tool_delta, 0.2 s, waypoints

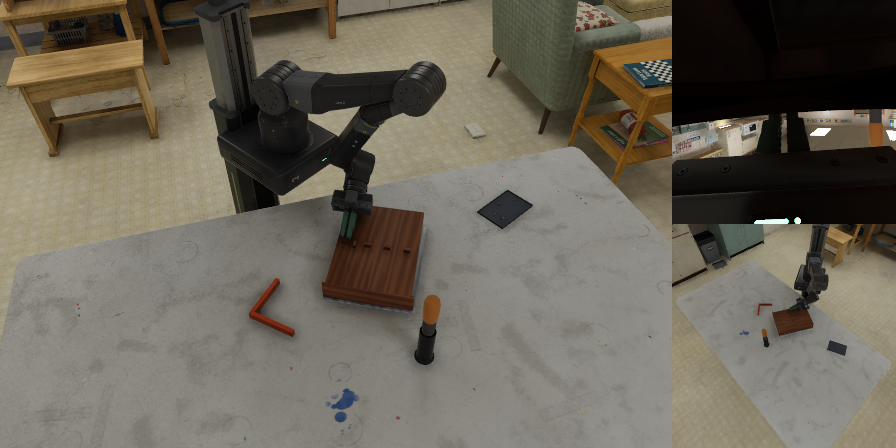R -7 1089 1033, -20 37 -91, 98 0 -22, 6. Base. Camera 1172, -2 71 70, 100 3 0

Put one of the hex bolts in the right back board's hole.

R503500501500500500507 B500499500
